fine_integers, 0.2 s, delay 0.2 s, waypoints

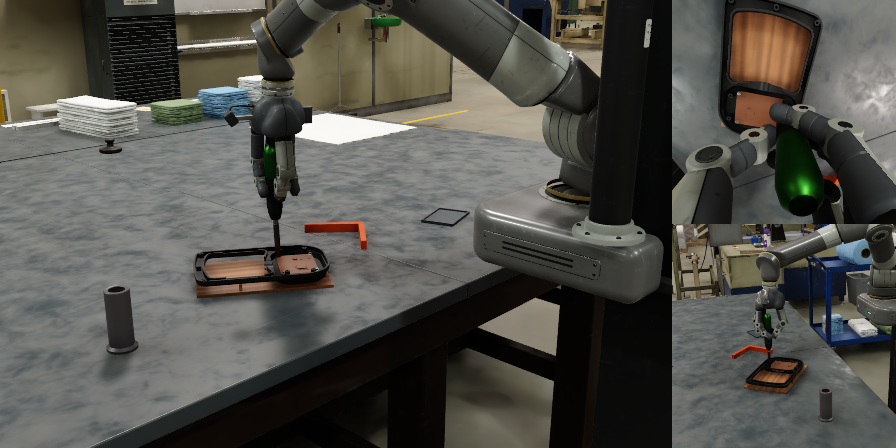R 609 167 166, 6 0 -100, 92 -40 5, 22, tips 0 -18 176, 30 -7 172, 0 28 178, -30 -9 172. Base. Camera -533 1065 542, 70 -64 -30, -68 -73 -1
60930,16696,16557,26007,17044,717,2183,0,-1758,17566,3034,-657,17179,0,2755,17798,-3034,-906,17225,0,0,0

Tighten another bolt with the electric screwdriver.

60681,16123,16356,26242,17176,1297,689,0,-215,16920,3034,-477,17279,0,57,16792,-3034,-833,17228,-13,0,-9
